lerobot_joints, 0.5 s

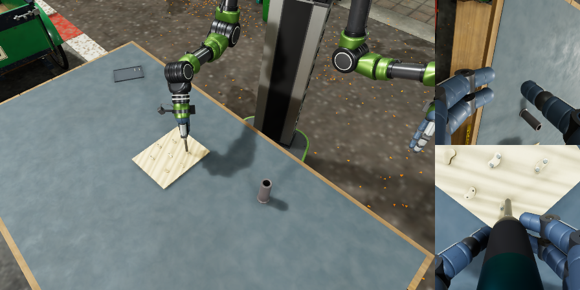R joints 2 7 95 22 -68 146, 572 -195 127, 1 1 -100, -87 -50 -1, 23, tips 0 -21 144, 12 20 146, -12 18 146. L joints 68 1 112 70 -86 114, 400 542 257, 54 -8 -84, 82 -15 55, 26, tips 0 22 146, 12 -21 147, -12 -21 147. Torso joints 699. Base. Camera 1194 251 992, -56 -28 -78, -44 90 0
{"right_j1.pos": 1.6, "right_j2.pos": 7.2, "right_j3.pos": 95.1, "right_j4.pos": 21.6, "right_j5.pos": -67.7, "right_j6.pos": 146.5, "right_grip.pos": 18, "right_thumb_x.pos": 0.0, "right_thumb_y.pos": -20.9, "right_thumb_z.pos": 144.0, "right_index_x.pos": 11.5, "right_index_y.pos": 19.8, "right_index_z.pos": 146.1, "right_middle_x.pos": -11.5, "right_middle_y.pos": 18.1, "right_middle_z.pos": 145.9, "left_j1.pos": 68.3, "left_j2.pos": 1.3, "left_j3.pos": 111.7, "left_j4.pos": 70.1, "left_j5.pos": -85.9, "left_j6.pos": 114.4, "left_grip.pos": 20, "left_thumb_x.pos": 0.0, "left_thumb_y.pos": 22.1, "left_thumb_z.pos": 145.7, "left_index_x.pos": 11.5, "left_index_y.pos": -20.9, "left_index_z.pos": 146.8, "left_middle_x.pos": -11.5, "left_middle_y.pos": -20.7, "left_middle_z.pos": 146.7, "t1.pos": 698.5, "forward.pos": 0.0, "left.pos": 0.0, "turn_left.pos": 0.0}

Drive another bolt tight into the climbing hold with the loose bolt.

{"right_j1.pos": 1.5, "right_j2.pos": 7.3, "right_j3.pos": 93.7, "right_j4.pos": 21.8, "right_j5.pos": -66.6, "right_j6.pos": 146.0, "right_grip.pos": 6, "right_thumb_x.pos": 0.0, "right_thumb_y.pos": 0.0, "right_thumb_z.pos": 135.1, "right_index_x.pos": 11.5, "right_index_y.pos": 2.5, "right_index_z.pos": 139.6, "right_middle_x.pos": -11.5, "right_middle_y.pos": 1.4, "right_middle_z.pos": 139.5, "left_j1.pos": 68.1, "left_j2.pos": 1.4, "left_j3.pos": 111.6, "left_j4.pos": 69.9, "left_j5.pos": -85.8, "left_j6.pos": 114.4, "left_grip.pos": 21, "left_thumb_x.pos": 0.0, "left_thumb_y.pos": 22.2, "left_thumb_z.pos": 145.6, "left_index_x.pos": 11.5, "left_index_y.pos": -20.2, "left_index_z.pos": 146.8, "left_middle_x.pos": -11.5, "left_middle_y.pos": -20.7, "left_middle_z.pos": 146.6, "t1.pos": 698.2, "forward.pos": 0.0, "left.pos": -0.1, "turn_left.pos": 0.0}
